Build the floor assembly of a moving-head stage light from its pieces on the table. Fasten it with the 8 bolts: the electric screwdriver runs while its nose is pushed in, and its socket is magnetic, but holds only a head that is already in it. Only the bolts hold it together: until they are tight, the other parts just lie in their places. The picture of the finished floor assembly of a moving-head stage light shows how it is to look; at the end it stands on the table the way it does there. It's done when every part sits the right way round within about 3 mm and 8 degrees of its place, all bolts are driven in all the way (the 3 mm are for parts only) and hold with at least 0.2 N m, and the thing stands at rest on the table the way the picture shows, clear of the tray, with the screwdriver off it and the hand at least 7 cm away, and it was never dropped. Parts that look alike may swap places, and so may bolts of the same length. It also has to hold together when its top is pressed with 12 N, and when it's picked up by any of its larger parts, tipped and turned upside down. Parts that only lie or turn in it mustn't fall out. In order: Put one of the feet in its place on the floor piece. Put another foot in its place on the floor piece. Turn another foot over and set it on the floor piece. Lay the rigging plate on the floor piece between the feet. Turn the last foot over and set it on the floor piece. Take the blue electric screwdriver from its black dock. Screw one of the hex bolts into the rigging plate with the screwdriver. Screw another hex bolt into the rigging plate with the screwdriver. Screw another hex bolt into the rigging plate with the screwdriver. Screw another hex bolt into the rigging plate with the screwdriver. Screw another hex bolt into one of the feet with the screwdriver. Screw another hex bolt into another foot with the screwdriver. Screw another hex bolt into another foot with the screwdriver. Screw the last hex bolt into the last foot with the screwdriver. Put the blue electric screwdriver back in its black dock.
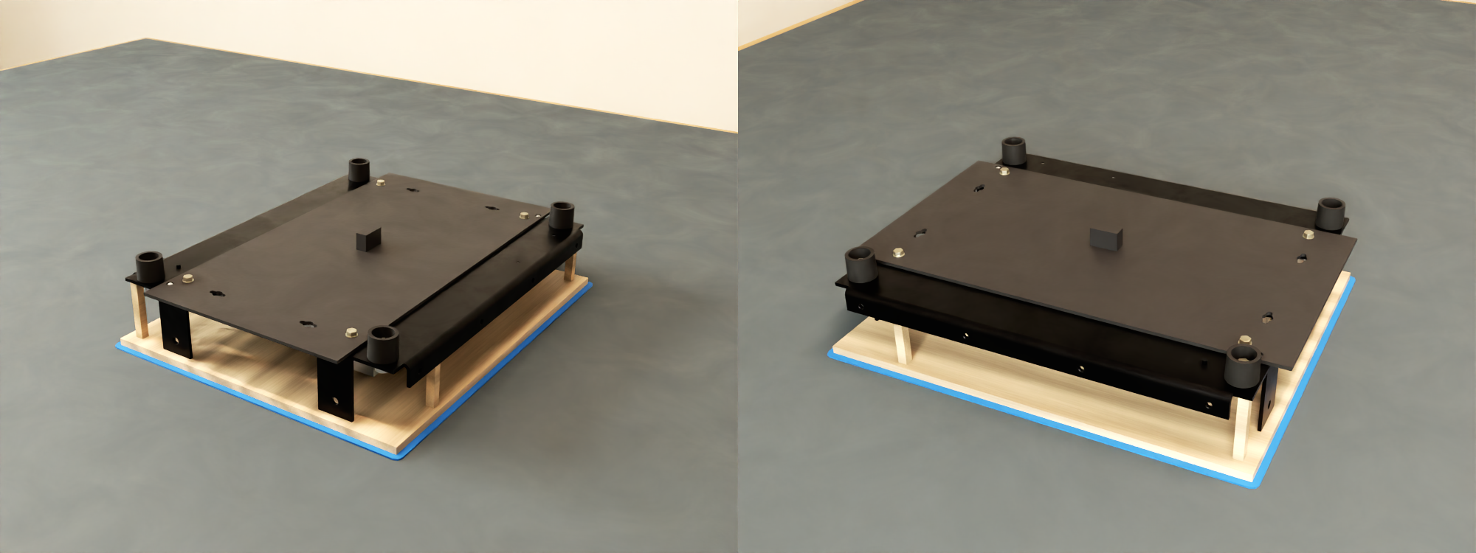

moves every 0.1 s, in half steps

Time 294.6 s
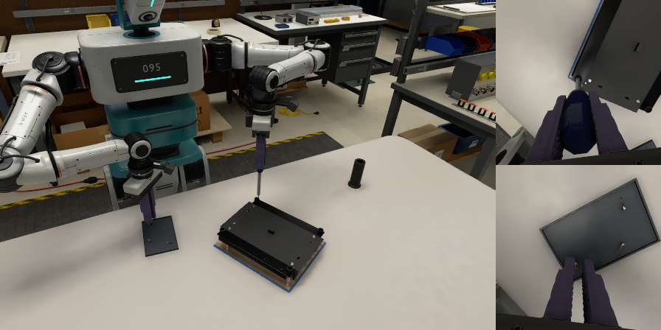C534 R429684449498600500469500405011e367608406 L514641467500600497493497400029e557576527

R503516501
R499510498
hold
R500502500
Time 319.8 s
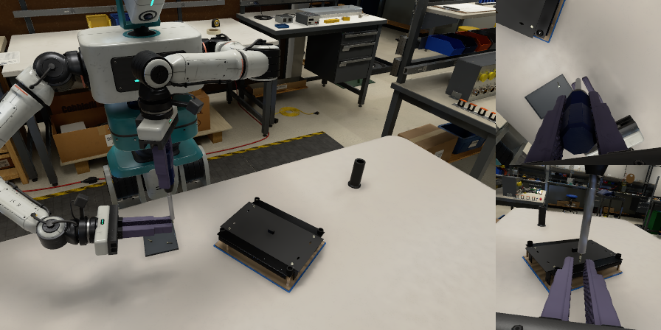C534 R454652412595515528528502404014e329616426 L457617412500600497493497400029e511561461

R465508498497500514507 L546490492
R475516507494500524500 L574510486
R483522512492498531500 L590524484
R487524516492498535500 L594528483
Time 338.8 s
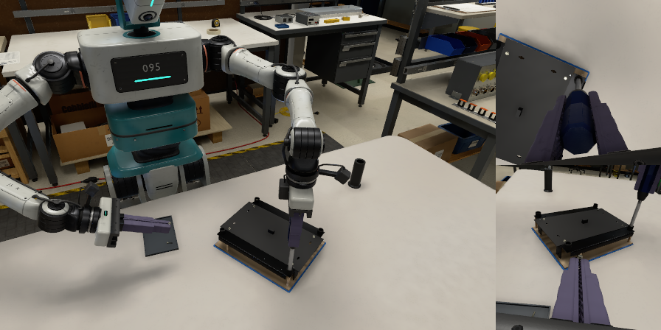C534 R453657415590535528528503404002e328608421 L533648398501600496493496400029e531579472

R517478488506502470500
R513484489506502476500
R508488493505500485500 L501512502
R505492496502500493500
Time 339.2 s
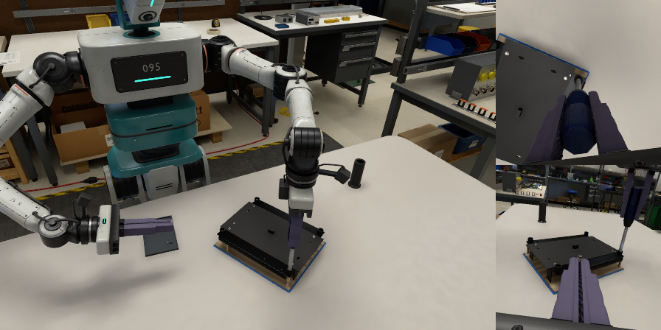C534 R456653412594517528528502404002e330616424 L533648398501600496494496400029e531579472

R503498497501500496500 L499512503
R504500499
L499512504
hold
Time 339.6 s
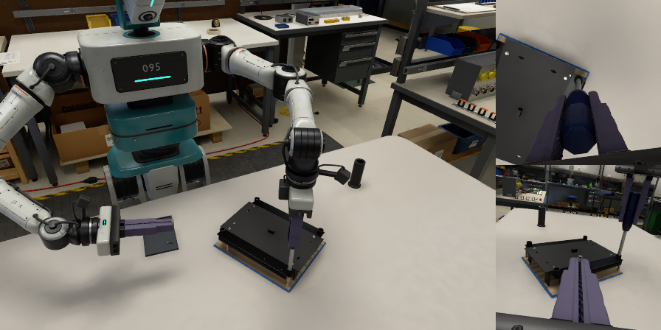C534 R456653412595515528528502404002e330617425 L533648398501600496493496400029e531579472

hold
L499514504
hold
L499514503
hold
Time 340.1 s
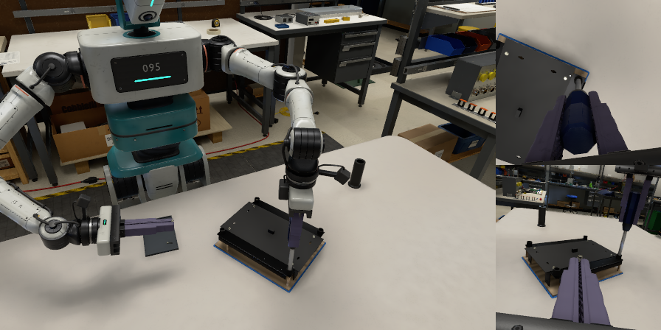C534 R456653412595515528528502404002e330617425 L533648398501600496493496400029e531579472

hold
hold
hold
hold
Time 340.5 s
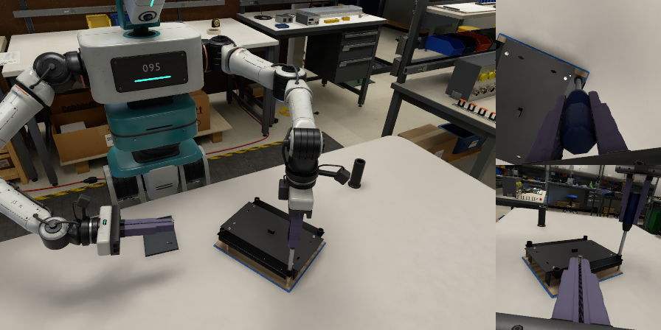C534 R456653412595515528528502404002e330617425 L533648398501600496493496400029e531579472

L499506504
L499488503
L493468505
L473446508
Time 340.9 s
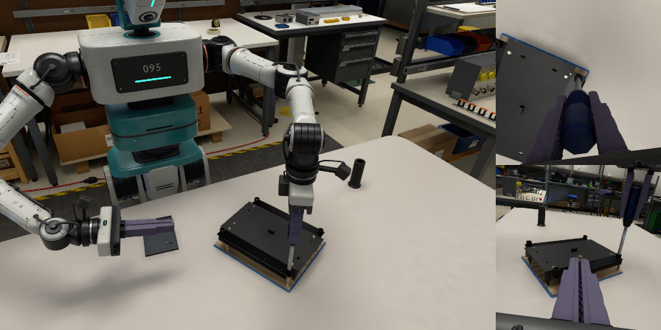C534 R457653412595515528528502404002e330617425 L532644398501600497493497400029e531578472

L449432512
L431440515
L416450516e498470501
L408456517
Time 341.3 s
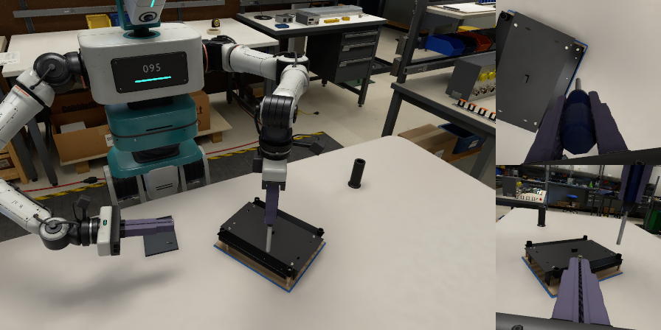C534 R457653412595515528528502404002e330617424 L516632402501600497493497400029e532571473

L402464519
L401474519
L402478519
L404478518
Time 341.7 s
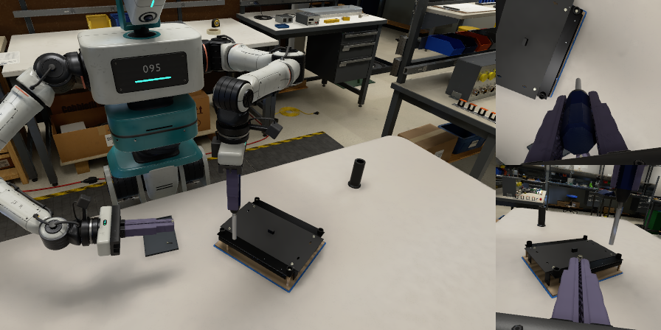C534 R456653412595515528528502404002e330617424 L494626406501600497493497400029e528568471

L406474517
L408468517
L408462517
L406462517
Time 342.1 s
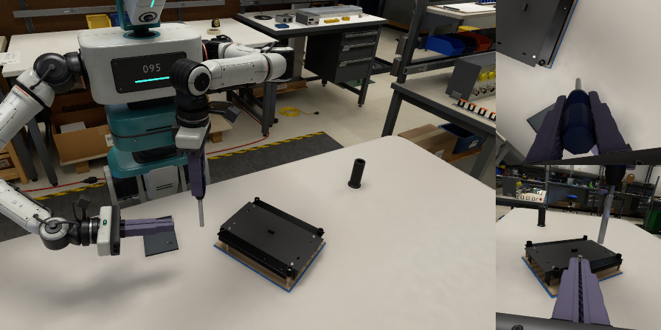C534 R456653412595515528528502404002e330617424 L474619409501600497493497400029e521564466

L414464516
L428472513
L448486510
L472502506
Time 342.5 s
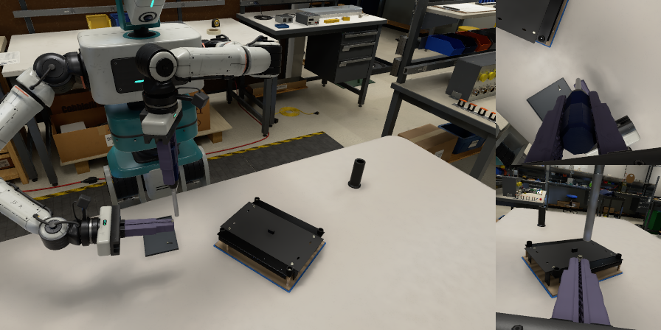C534 R456653412595515528528502404002e330617424 L459614412501600497493497400029e512560462

L490510502
L498510501
L498506501
hold
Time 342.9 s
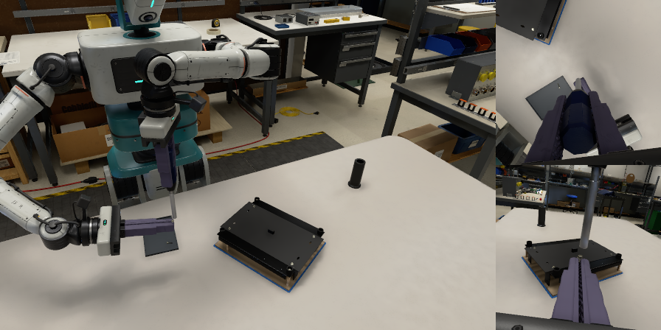C534 R456653412595515528528502404002e330617424 L459616412500600497493497400029e512561462

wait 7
L500500500
L498502501
L494504500
L492506501
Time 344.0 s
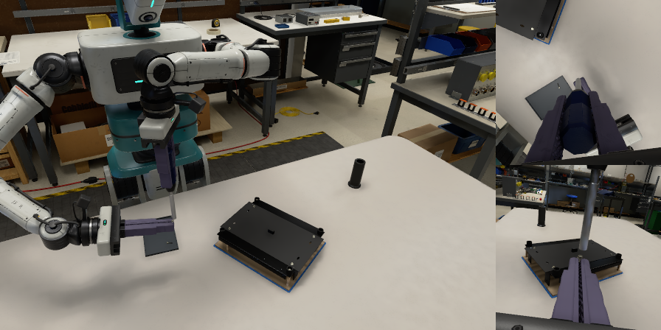C534 R456653412595515528528502404002e330617424 L458617412500600497493497400029e512562462

L494506500
L496504499
hold
L500500500
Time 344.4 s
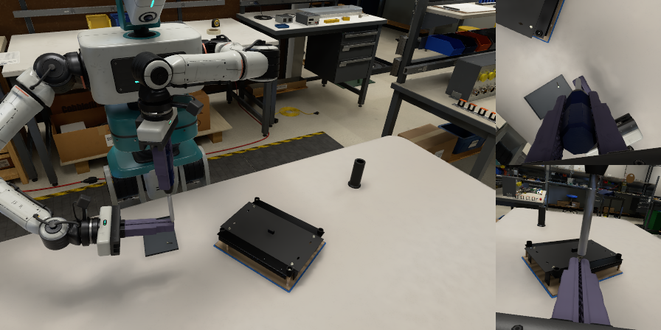C534 R456653412595515528528502404002e330617424 L457618412500600497493497400029e511562461

L500502500
L500504500
L501506502500494500500
L501506502500478500500
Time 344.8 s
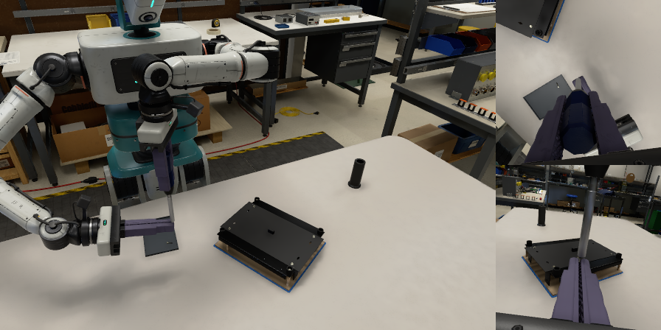C534 R456653412595515528528502404002e330617424 L457619412500600497495497400029e511562461

L501504502500454500500
L500502500500422500500
R500494500 L500502500500400500500
L500502500500394500500
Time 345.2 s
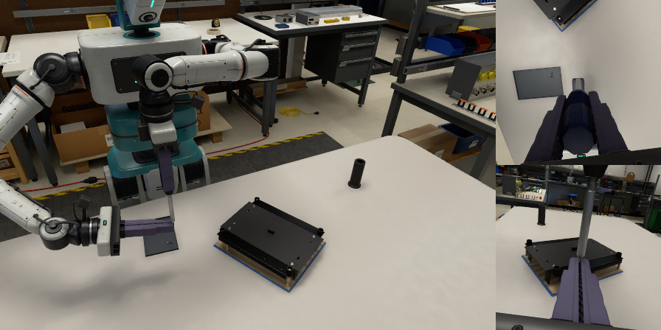C534 R456653412595516528528502404001e330617424 L456619412502600497547497412029e511561462

L500504500500394500500
L499504498500392500500
L501502497500392500500
L502502499500392500500e501482504
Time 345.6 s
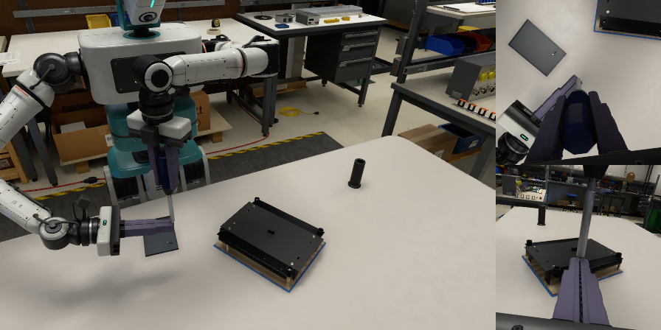C534 R456653412595515528528502404001e330617424 L455619411502600500597498474029e511559462

L503504501499398498500
L501504502499408498500
L500502500499446498500
L500500500499514498500
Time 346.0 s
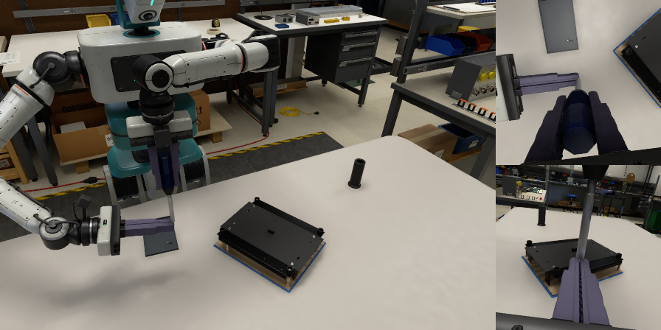C534 R456653412595515528528502404001e330616425 L455620410502600501593497536029e511556462

L502500499500570500500
L502502499500596500500
L500502500500604500500
L500502500499606498500
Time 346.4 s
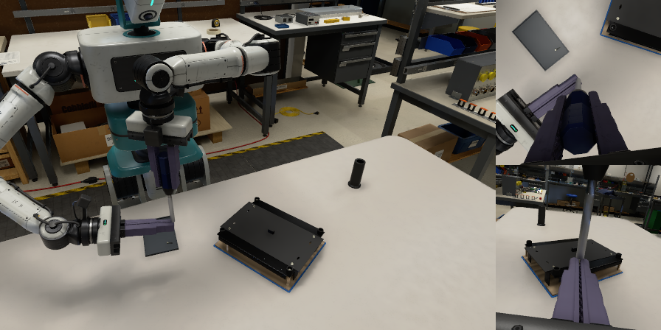C534 R456653412595515528528502404001e330616425 L455620411502600500596498472029e511559462

L500500500500606500500
L500500500500608500500
L498502501500608500500
L499502503498608501500
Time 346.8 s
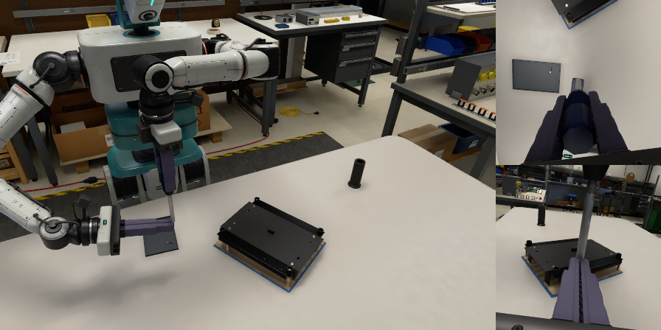C534 R456653412595515528528502404001e330616425 L456620412501600498545498411029e511561461

L499500503498594501500
L500500500500566500500
L500500500502536499500
L498500501500514500500
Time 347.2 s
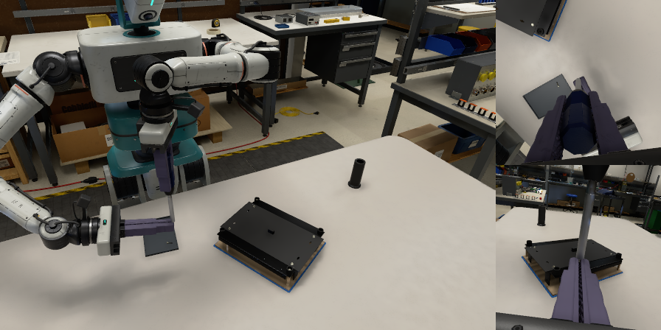C534 R456653412595515528528502404002e330616425 L457620412500600497495497400029e511563461

L499500503500504500500
hold
L500500500
hold
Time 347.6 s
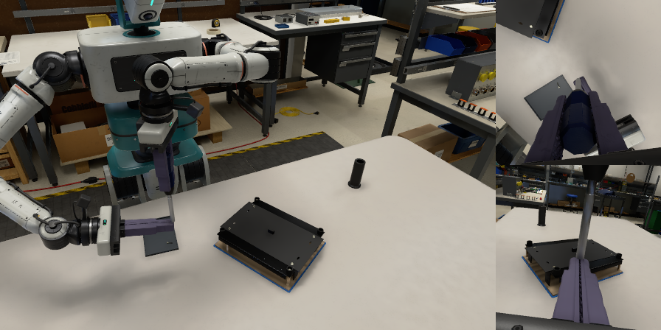C534 R456653412595515528528502404000e330616425 L457620412500600497493497400029e512563461

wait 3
R500500500500500500514
L500498500
hold
L500496500
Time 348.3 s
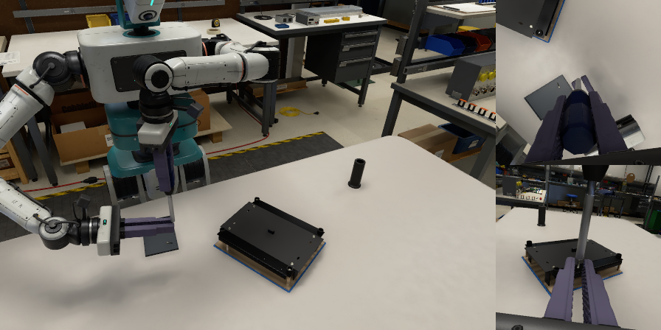C534 R456653412595515528528502404014e330616425 L457620412500600497493497400029e511563461

hold
L500496500
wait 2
R497500499 L500494500
R481498494 L501480502
